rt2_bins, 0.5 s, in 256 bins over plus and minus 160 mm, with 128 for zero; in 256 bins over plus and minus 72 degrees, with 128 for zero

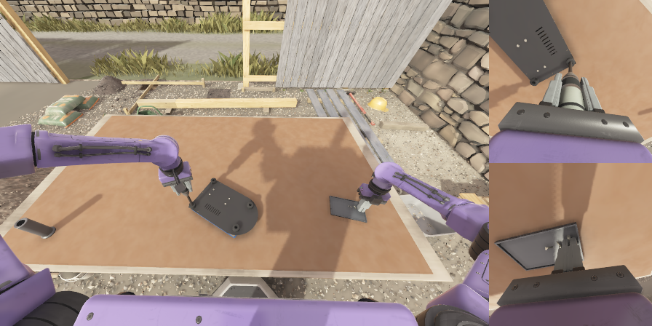R 460 -515 18, -20 5 -98, -27 -96 0, 2. L 446 237 174, -1 0 -100, -35 94 1, 34. Base. Camera 126 1 722, 64 1 -77, 2 -100 0

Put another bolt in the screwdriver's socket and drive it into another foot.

0 128 128 128 128 128 128 255 129 128 127 128 128 128 228 128 128 128
